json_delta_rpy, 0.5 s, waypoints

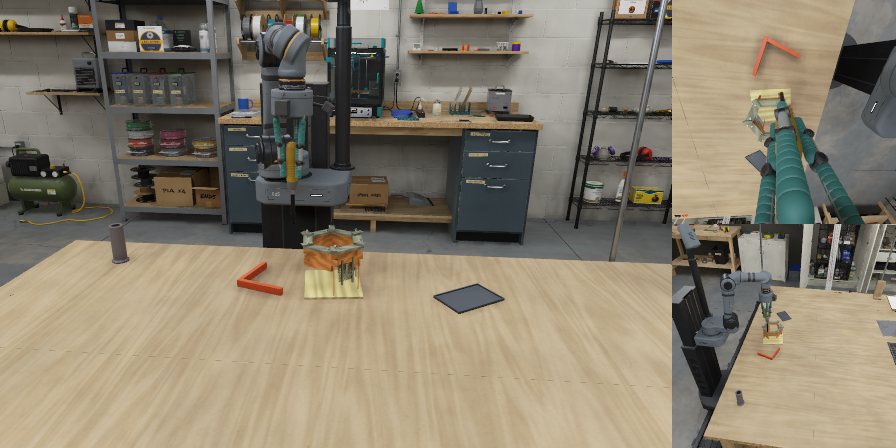R 457 86 300, 0 -2 -100, -66 -75 1, 30. Base. Camera 1675 315 595, -94 -9 -33, -10 100 0

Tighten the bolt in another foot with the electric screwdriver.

{"arm": {"position": {"x": -2.1, "y": 17.3, "z": -4.0}, "rotation": {"roll": 0.5, "pitch": -0.5, "yaw": -1.0}, "grip": 0.16}}
